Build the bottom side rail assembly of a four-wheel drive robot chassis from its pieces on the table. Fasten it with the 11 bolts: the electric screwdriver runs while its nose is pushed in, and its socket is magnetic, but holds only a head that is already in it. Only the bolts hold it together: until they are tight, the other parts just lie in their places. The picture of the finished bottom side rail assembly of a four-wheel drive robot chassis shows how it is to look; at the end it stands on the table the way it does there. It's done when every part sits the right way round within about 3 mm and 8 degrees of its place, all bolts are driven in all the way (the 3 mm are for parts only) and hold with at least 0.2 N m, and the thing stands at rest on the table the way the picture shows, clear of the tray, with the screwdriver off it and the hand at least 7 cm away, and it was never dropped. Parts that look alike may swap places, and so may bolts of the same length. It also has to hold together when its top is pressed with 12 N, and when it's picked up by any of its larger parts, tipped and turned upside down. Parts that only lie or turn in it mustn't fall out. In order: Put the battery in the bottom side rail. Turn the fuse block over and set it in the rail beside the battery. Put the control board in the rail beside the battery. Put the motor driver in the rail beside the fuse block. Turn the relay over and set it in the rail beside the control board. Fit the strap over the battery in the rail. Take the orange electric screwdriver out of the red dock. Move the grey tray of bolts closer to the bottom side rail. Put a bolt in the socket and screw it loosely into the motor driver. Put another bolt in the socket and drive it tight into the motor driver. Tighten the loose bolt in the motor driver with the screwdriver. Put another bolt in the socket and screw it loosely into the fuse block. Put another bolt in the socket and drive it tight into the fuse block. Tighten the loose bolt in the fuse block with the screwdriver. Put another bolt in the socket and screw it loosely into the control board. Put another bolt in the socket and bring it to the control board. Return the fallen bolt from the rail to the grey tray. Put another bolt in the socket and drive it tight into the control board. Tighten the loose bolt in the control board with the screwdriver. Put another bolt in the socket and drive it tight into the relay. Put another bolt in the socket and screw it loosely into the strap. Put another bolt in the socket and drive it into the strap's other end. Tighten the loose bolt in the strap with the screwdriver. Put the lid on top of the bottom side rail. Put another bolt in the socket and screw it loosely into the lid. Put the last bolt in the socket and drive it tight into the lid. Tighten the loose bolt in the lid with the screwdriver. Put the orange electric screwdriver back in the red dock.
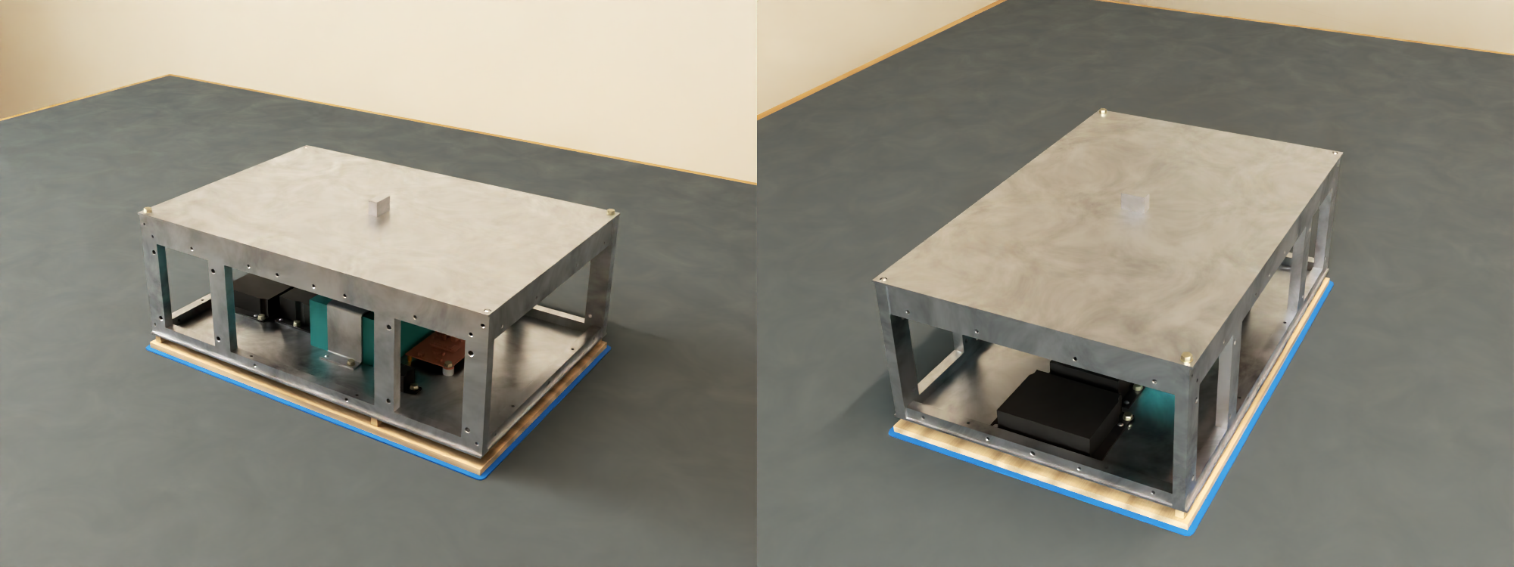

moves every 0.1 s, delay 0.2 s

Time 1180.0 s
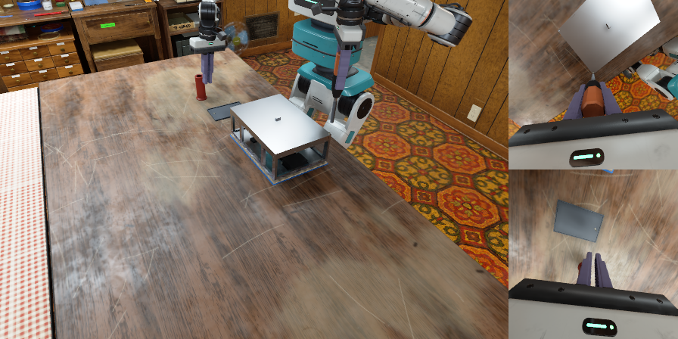C540 R451661576493600494422491438008e456592658 L558615484501600500502500600034e627576490

R512526478504470498500
R511523482503473498500
R509519486502478498500
R507513491501485498500
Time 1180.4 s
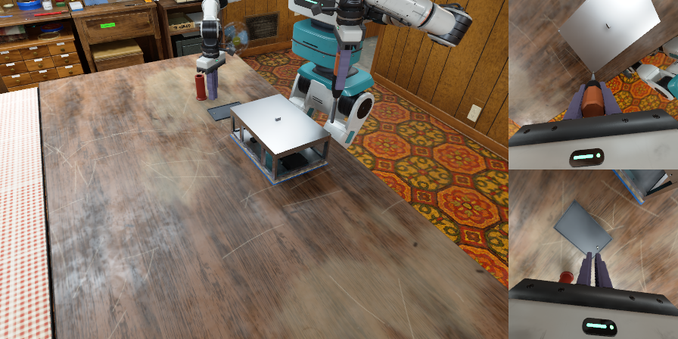C540 R457673567498600500457499410008e458597644 L558615484501600500502500600034e627576490

R504507494501491499500
R502503497
hold
hold
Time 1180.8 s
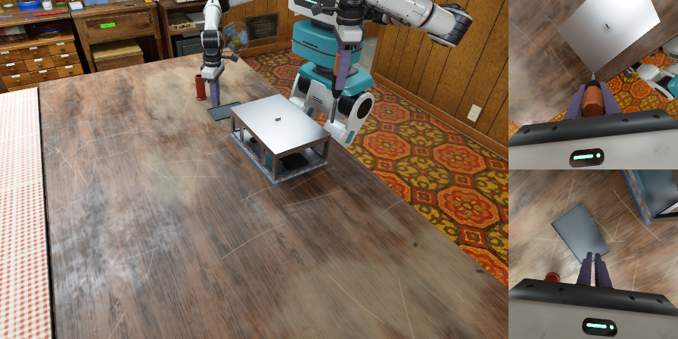C540 R460678563500600502476502403008e461600637 L558615484501600500502500600034e627576490

hold
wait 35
R500504500
R500509501500499500500
R500514501
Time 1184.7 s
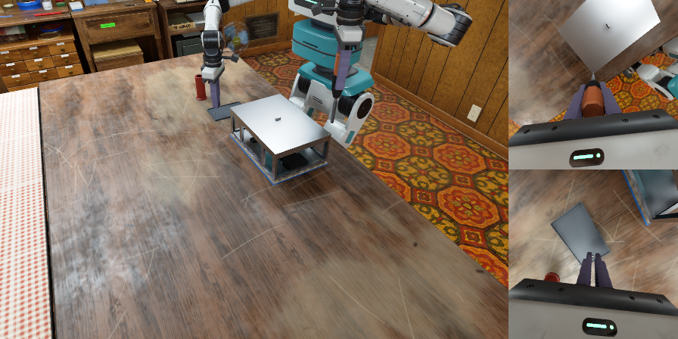C540 R460678563500600502476502403008e461600637 L558615484501600500502500600034e627576490

R500517500499499500500
R500514500
R500509500
R500507500
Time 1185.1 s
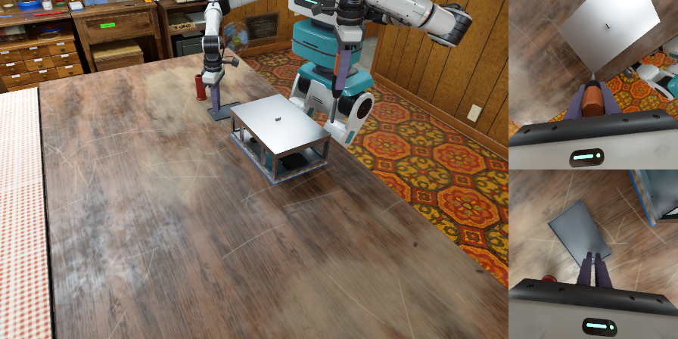C540 R460684563500600501478501403008e461602637 L558615484501600500502500600034e627576490

R500506500
hold
R500501500500499501500
hold
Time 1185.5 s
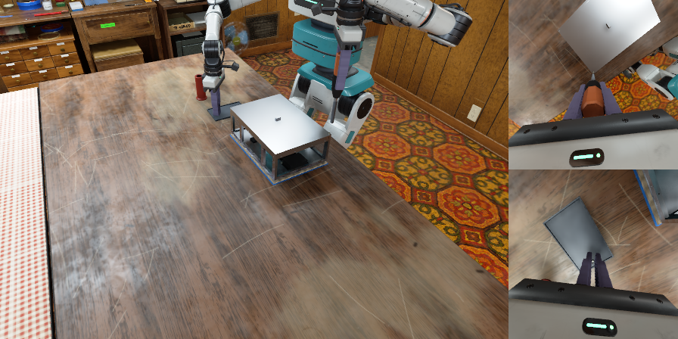C540 R460687563500600501478501403008e462604637 L558615484501600500502500600034e627576490

R500500500500500500500
hold
hold
hold
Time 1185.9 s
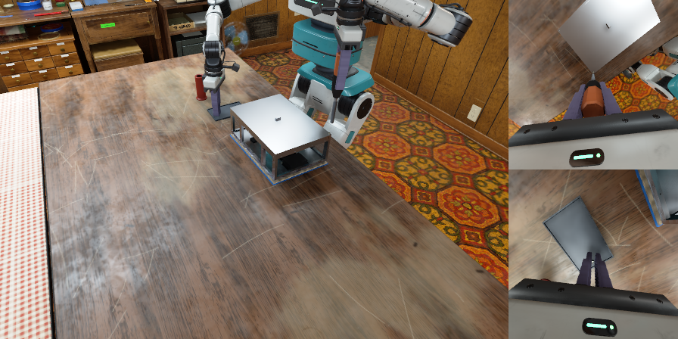C540 R460687563499600501478501402008e462604637 L558615484501600500502500600034e627576490

hold
R500500500500500500497
hold
hold
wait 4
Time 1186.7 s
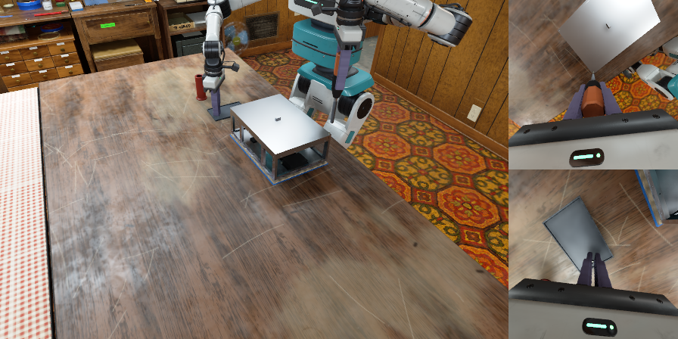C540 R460687563500600501478501402007e462604637 L558615484501600500502500600034e627576490

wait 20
R500498500500503500500
R501496501500508500500
R502496501500518500500
R503499502500526500500
R504500502500528500500
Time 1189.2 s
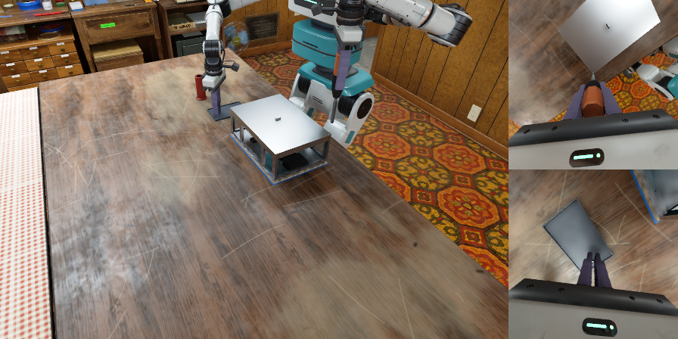C540 R460686563500600501465501406007e462604637 L558615484501600500502500600034e627576490

R503500502500525500500
R502502501500517500500
R501503500500509500500
R501502500
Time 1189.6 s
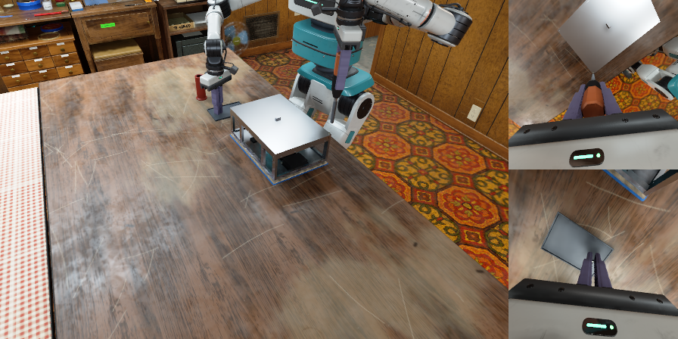C540 R461686564500600501436501423007e462605638 L558615484501600500502500600034e627576490

R501501500500500500504
hold
hold
hold
hold
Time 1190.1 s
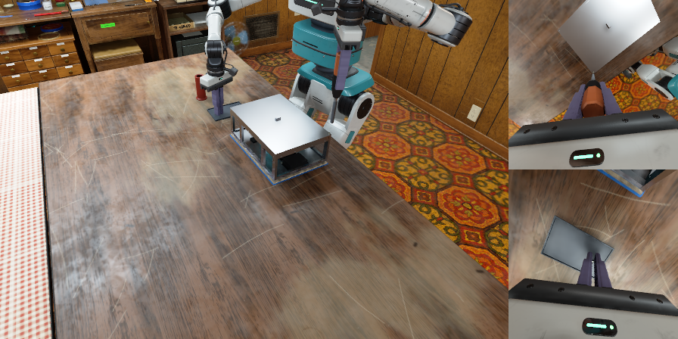C540 R462687564500600501432501426007e462605637 L558615484501600500502500600034e627576490

hold
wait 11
R499496501
R498492501500500500503
R494488505501500502500
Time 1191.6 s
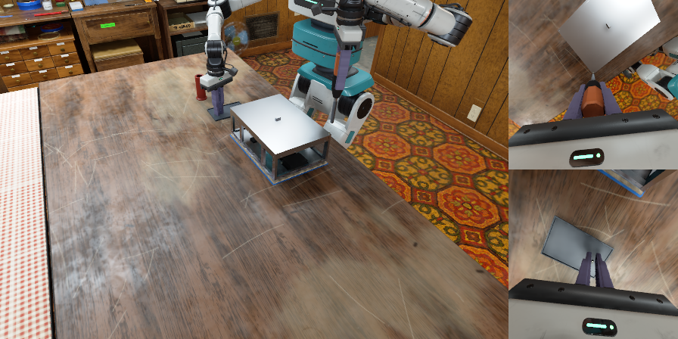C540 R462687564500600501433501426011e462605638 L558615484501600500502500600034e627576490

R490487510503500503500
R489489510503500503495
R493492507503500503500
R496496504
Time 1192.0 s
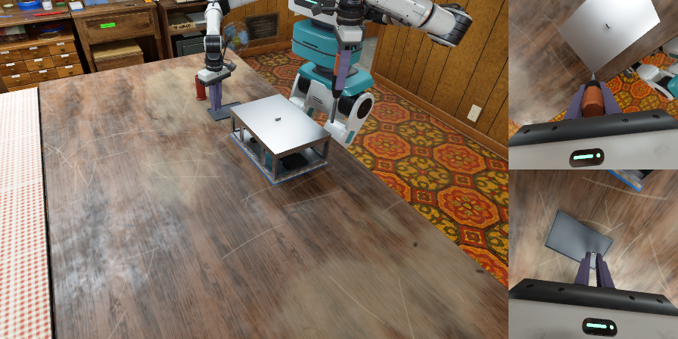C540 R458681567497600504433501426014e461602639 L558615484501600500502500600034e627576490

R499499501501500501504
R500500501500500500500
R500500500
hold
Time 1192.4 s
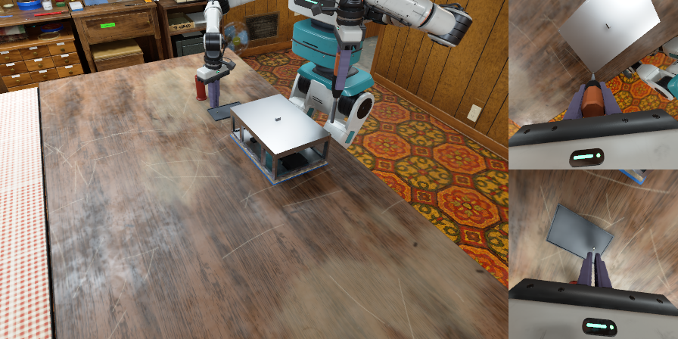C540 R457681568495600506432501426008e461601639 L558615484501600500502500600034e627576490

hold
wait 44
R500504500
R500508500500501500500
R500510501
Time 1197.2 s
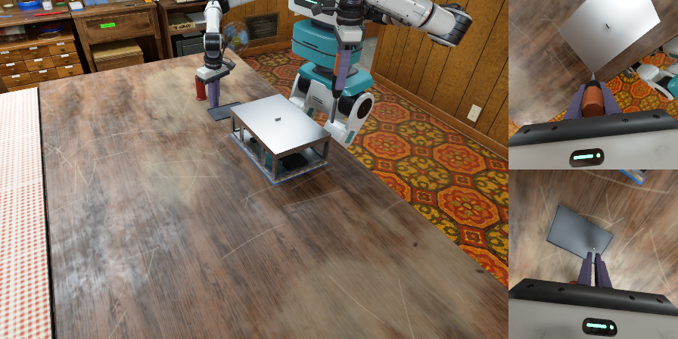C540 R457681568495600506432501426008e461601639 L558615484501600500502500600034e627576490

R501510501
R501509500
R500507500
R499506500
